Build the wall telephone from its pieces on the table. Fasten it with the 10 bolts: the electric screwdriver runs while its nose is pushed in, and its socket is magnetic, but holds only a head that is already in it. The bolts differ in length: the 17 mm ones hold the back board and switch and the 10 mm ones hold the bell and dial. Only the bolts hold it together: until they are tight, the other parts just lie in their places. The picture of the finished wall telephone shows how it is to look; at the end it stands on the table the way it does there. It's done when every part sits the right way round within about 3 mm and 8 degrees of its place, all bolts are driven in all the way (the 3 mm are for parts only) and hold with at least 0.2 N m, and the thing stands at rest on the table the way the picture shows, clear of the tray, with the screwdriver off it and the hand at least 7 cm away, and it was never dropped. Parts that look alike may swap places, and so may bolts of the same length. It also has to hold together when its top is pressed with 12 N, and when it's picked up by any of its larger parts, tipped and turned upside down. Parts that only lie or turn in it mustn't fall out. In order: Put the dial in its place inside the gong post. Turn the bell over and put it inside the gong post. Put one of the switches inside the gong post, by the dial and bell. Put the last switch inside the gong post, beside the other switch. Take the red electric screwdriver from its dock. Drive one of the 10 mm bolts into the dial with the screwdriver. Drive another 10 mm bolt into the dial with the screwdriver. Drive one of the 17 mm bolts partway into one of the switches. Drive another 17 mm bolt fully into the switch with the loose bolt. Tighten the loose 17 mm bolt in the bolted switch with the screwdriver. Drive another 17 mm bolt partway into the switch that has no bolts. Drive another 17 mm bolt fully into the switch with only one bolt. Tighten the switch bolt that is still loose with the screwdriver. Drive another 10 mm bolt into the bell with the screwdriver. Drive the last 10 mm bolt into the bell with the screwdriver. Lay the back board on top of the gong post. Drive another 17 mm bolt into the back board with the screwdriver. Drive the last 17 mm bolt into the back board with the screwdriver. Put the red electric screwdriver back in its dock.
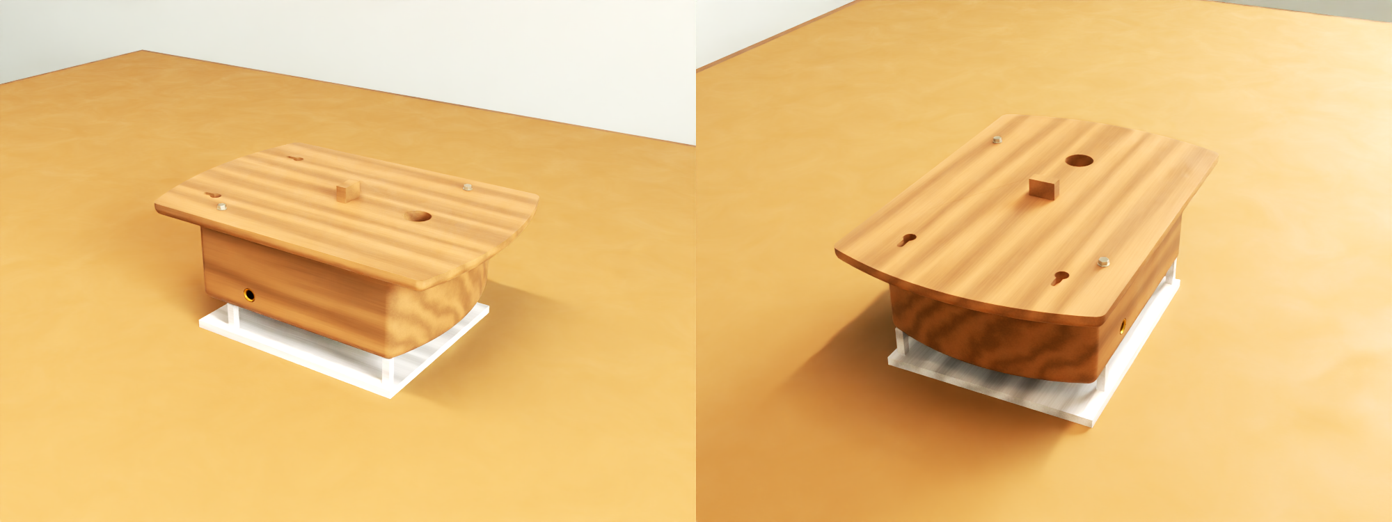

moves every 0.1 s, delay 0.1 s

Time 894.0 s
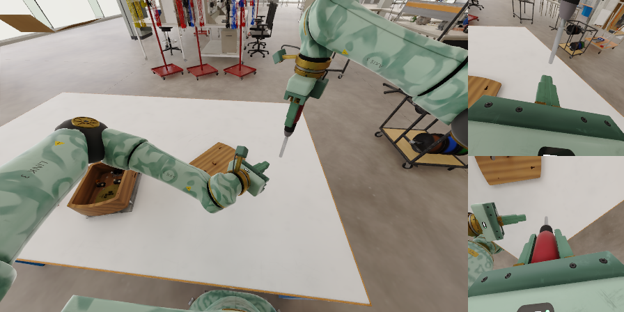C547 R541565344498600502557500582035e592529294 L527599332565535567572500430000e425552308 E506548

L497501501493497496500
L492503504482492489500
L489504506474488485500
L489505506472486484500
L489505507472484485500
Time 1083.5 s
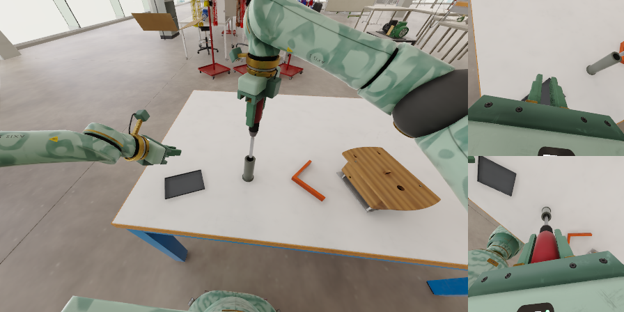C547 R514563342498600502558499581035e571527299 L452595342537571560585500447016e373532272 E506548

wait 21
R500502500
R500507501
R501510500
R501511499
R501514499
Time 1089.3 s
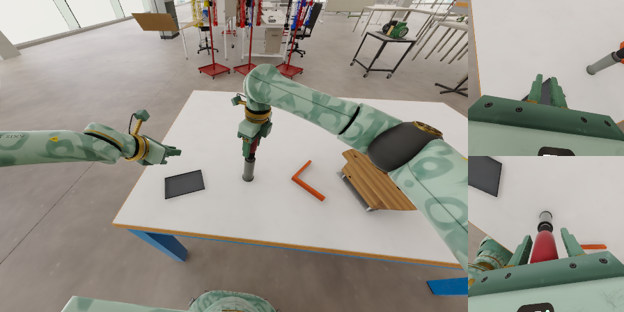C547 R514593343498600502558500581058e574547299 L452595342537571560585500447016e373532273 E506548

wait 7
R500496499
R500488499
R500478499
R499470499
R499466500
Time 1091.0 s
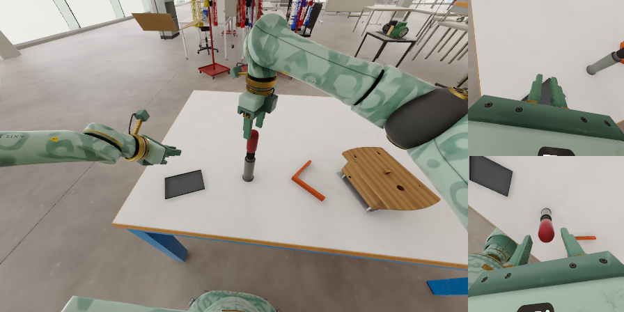C547 R514572343498600502558500581058e573532300 L452595342537571560585500447016e373532273 E506548

R500493499
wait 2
R500499500
hold
R500499499
hold
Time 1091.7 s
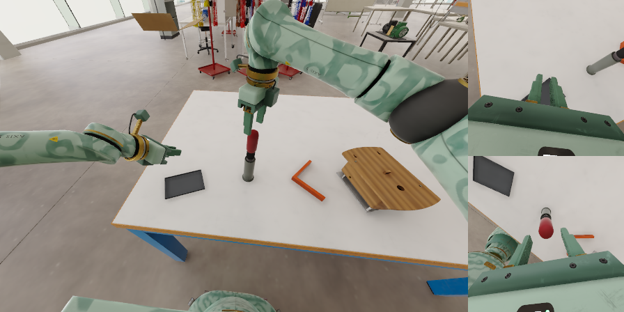C547 R514569343498600502558500581058e572530300 L452595342537571560585500447016e373532272 E506548

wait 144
E499500
E483500
E455500
E425500
E409500
E413500
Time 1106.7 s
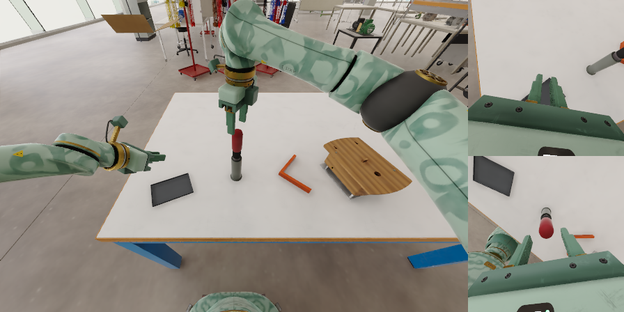C547 R497569343498600501545500589058e561530310 L435595333528571565592500461016e368532252 E497548

E437500
hold
hold
hold
hold
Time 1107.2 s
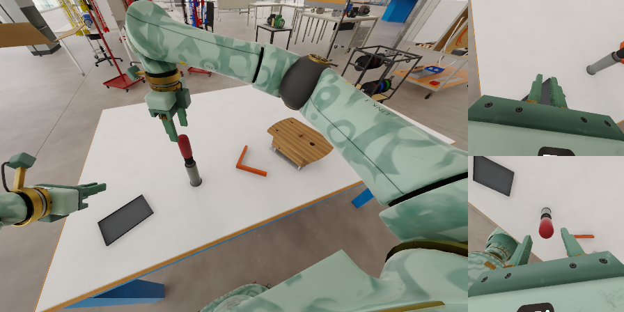C547 R461569336497600501514500599058e533530325 L406595307506571570600500492016e368532209 E478548

hold
hold
hold
hold
hold
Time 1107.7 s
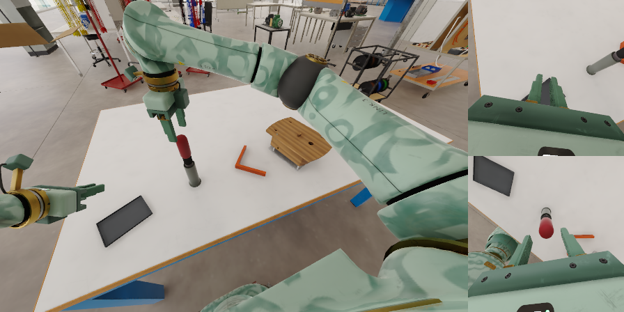C547 R461569336497600501514500599058e532530325 L405595307505571570600500492016e368532209 E478548

hold
hold
hold
hold
hold
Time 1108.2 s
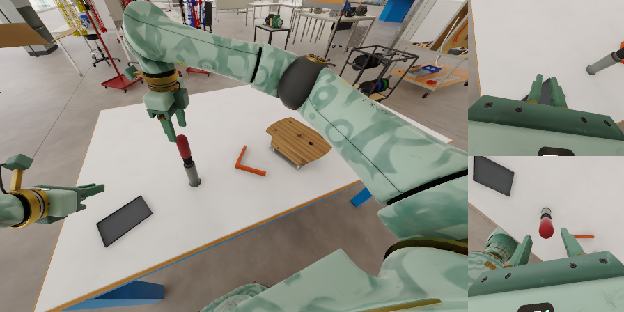C547 R461569336497600501514500599058e532530325 L405595307505571570600500492016e368532209 E478548

done
